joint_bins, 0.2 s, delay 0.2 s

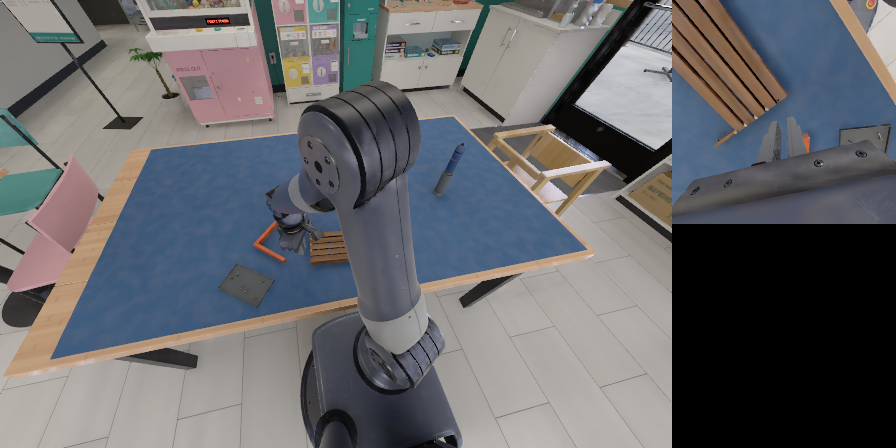R joints -29 30 104 -3 47 147, 389 172 75, -1 -6 -100, -90 44 -1, 12. Torso joints 430. Base. Camera 13 139 687, 59 -12 -80, -20 -98 0

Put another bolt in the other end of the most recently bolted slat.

117 134 121 120 140 78 28 128 128 128 128
